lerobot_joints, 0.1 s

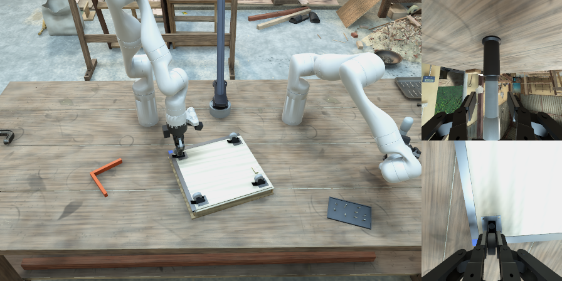R joints 9 27 -28 128 24 31 50, 332 -170 845, 0 0 -100, 97 26 0, 15. L joints -9 61 19 77 32 89 40, 366 656 893, -79 45 -42, -50 -87 0, 54. Camera 1311 -56 1812, -73 1 -69, 1 100 0
{"right_j1.pos": 9.0, "right_j2.pos": 26.9, "right_j3.pos": -27.8, "right_j4.pos": 127.5, "right_j5.pos": 24.4, "right_j6.pos": 30.9, "right_j7.pos": 49.6, "right_grip.pos": 17, "left_j1.pos": -9.1, "left_j2.pos": 61.3, "left_j3.pos": 18.8, "left_j4.pos": 77.0, "left_j5.pos": 31.7, "left_j6.pos": 89.0, "left_j7.pos": 40.3, "left_grip.pos": 64}

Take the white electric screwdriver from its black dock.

{"right_j1.pos": 9.1, "right_j2.pos": 27.0, "right_j3.pos": -27.7, "right_j4.pos": 127.6, "right_j5.pos": 24.5, "right_j6.pos": 30.7, "right_j7.pos": 49.5, "right_grip.pos": 0, "left_j1.pos": -9.3, "left_j2.pos": 61.2, "left_j3.pos": 18.8, "left_j4.pos": 77.6, "left_j5.pos": 31.8, "left_j6.pos": 88.4, "left_j7.pos": 40.1, "left_grip.pos": 64}
